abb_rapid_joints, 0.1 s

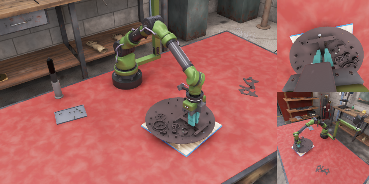R joints -9 46 -8 73 -13 72 -33, 527 43 70, 1 1 -100, 23 -97 -1, 14. Camera 1238 -579 917, -72 37 -59, 50 87 -6
MoveAbsJ [-9.0,46.2,-7.7,72.7,-12.9,72.3,-32.8], vmax, fine, tool0;
g_MoveTo 13.8;

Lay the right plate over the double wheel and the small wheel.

MoveAbsJ [-9.3,45.3,-7.9,72.0,-13.6,74.1,-33.1], vmax, fine, tool0;
g_MoveTo 30.8;
